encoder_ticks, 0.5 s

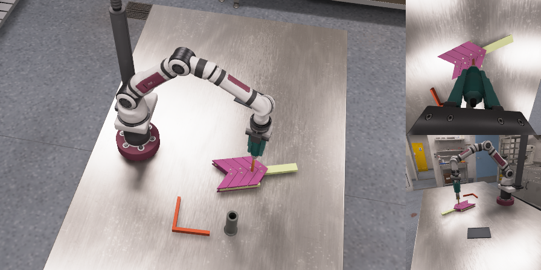R joints 8 36 81 -21 75 71, 459 -68 175, 0 0 -100, 98 -19 0, 30. Camera 445 -1022 1514, -11 59 -80, 98 19 1
2144,2454,2967,1810,2900,2861,30

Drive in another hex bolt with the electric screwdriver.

2144,2452,2975,1814,2891,2864,0
